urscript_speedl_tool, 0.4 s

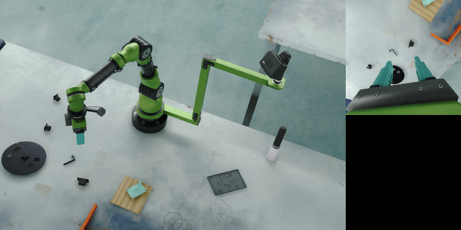R -243 1368 1073, -1 100 -2, 29 -2 -96, 57. Camera 2383, 6 75 66, 100 -9 0

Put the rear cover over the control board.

speedl(in_tool([-0.151, -0.074, 0.113, -0.03, -0.03, 1.17]), a=5)
rq_move(129)
